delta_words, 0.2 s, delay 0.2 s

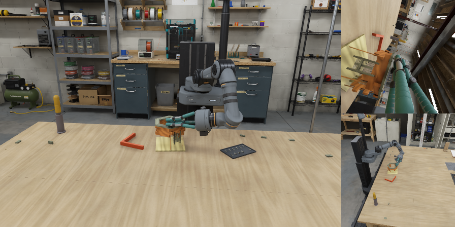R -6 446 1138, -95 17 26, -31 -49 -81, 9. Base. Camera 595, 0 33 94, 100 0 0

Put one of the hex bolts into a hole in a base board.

R right 1 up 1 away 1 tipaway 0 close 5
